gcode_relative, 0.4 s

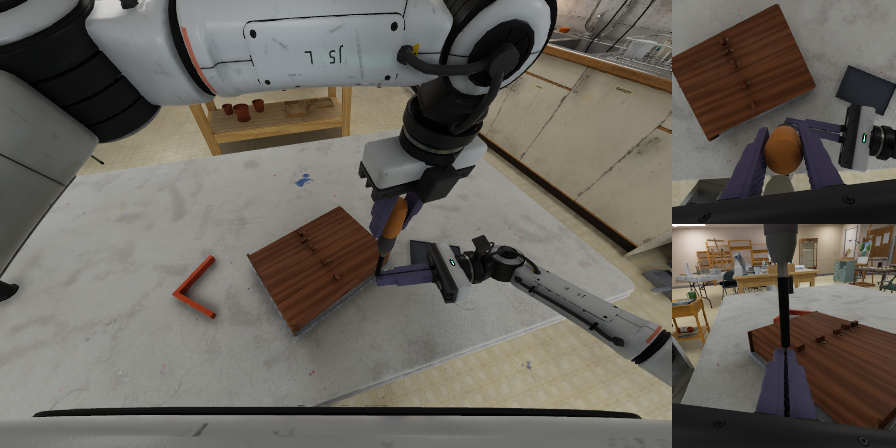R 379 -101 108, -4 98 -20, 98 0 -20, 2. L 389 -88 287, 15 5 -99, 35 -94 0, 37. Base. Head 0 50. Camera 147 0 576, 64 0 -77, 0 -100 0

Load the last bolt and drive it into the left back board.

T1 G91 G1 X2.9 Y-0.1 Z-0.2 A-0.1 B-9.9 C-0.1 S0.1
T2 G91 G1 X-1.3 Y1.1 Z0.2 A0.0 B0.2 C9.8 S26.7
